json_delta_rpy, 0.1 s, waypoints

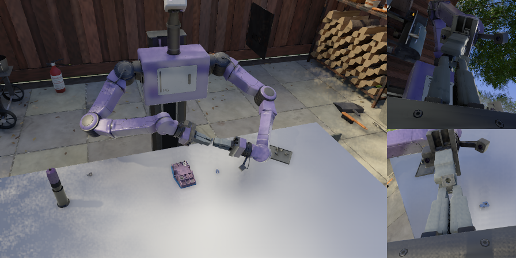R 468 49 160, 29 86 -41, 86 -43 -29, 7. L 479 87 156, -39 -91 18, 33 4 94, 11. Base. Camera 1320 -309 958, -74 25 -62, 29 96 4

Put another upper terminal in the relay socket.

{"right": {"position": {"x": 4.5, "y": -11.0, "z": -8.8}, "rotation": {"roll": -5.2, "pitch": 9.4, "yaw": -0.5}, "grip": 0.00}, "left": {"position": {"x": -1.0, "y": 40.8, "z": -3.8}, "rotation": {"roll": 15.2, "pitch": -6.4, "yaw": -0.8}, "grip": 0.21}}
